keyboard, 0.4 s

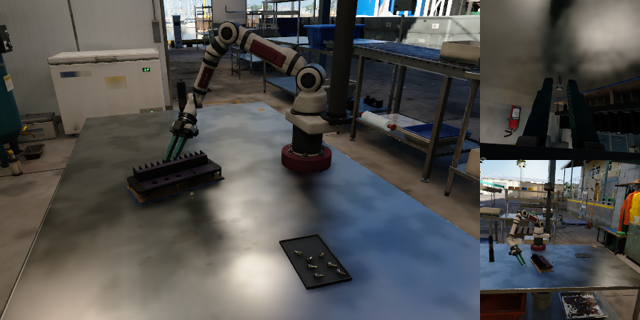R -253 460 1078, -33 69 -64, 88 -1 -47, 19. Camera 480, -1 40 92, 100 2 0

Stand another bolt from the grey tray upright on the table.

> d9 r36 w1 q1 z3
